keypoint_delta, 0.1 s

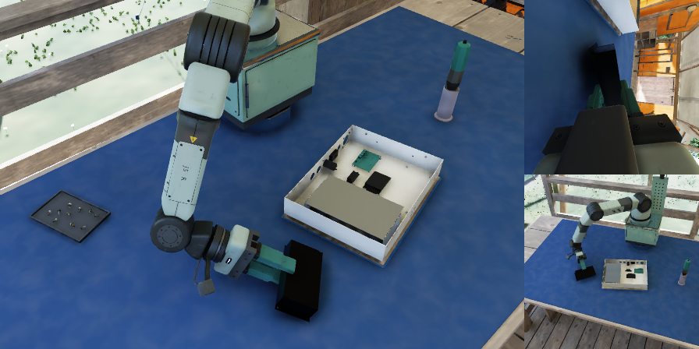R 39 787 590, 91 40 -14, 40 -92 -6, 33. Camera 830, 0 68 74, 100 0 0

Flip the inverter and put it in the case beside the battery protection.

R502500500489522501508482499
